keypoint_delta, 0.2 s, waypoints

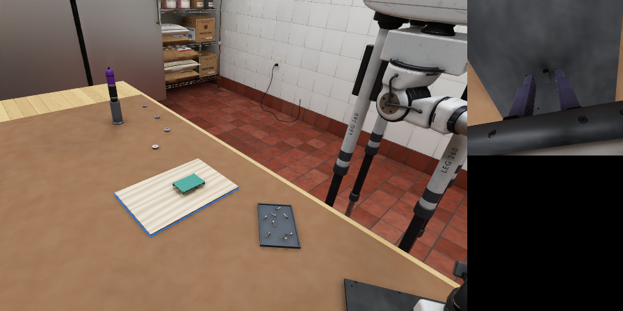R 332 485 197, 0 100 1, 97 0 -24, 28. Base. Camera 529, 3 52 85, 100 -6 0

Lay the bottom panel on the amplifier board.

R500506499500500500500500500 B500500500
